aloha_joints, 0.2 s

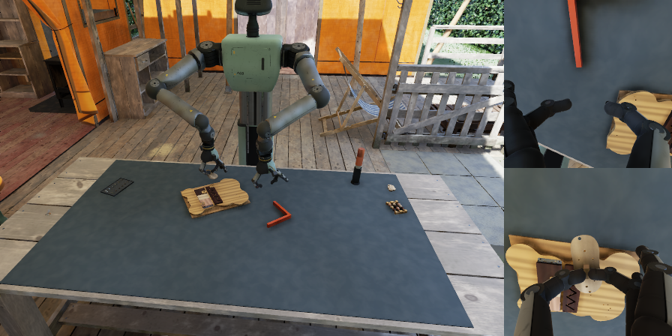R joints 68 41 -106 108 -64 -25 20, 390 -186 83, -1 1 -100, -69 72 2, 2, tips 0 -12 128, 23 78 145, 0 8 130, -23 78 145. L joints 73 21 -104 83 -72 -13 -88, 496 116 99, -4 5 -100, 50 -87 -7, 44, tips 0 32 129, 23 -102 129, 0 -30 131, -23 -102 129. Torso joints 870. Base. Camera 1803 200 987, -85 -10 -52, -12 99 0
[1.273, 0.369, -1.816, 1.447, -1.251, -0.230, -1.537, 0.35, 0.000, 0.032, 0.129, 0.023, -0.102, 0.129, 0.000, -0.030, 0.131, -0.023, -0.102, 0.129, 1.179, 0.721, -1.853, 1.888, -1.121, -0.428, 0.347, 0.02, 0.000, -0.012, 0.128, 0.023, 0.078, 0.145, 0.000, 0.008, 0.130, -0.023, 0.078, 0.145, 0.870, 0.000, 0.000, 0.000]

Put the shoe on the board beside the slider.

[1.273, 0.370, -1.816, 1.448, -1.250, -0.230, -1.537, 0.35, 0.000, 0.032, 0.129, 0.023, -0.102, 0.129, 0.000, -0.030, 0.131, -0.023, -0.102, 0.129, 1.179, 0.630, -1.814, 1.813, -1.163, -0.403, 0.465, 0.00, 0.000, -0.005, 0.124, 0.023, 0.078, 0.145, 0.000, -0.004, 0.123, -0.023, 0.078, 0.145, 0.870, 0.000, 0.000, 0.000]
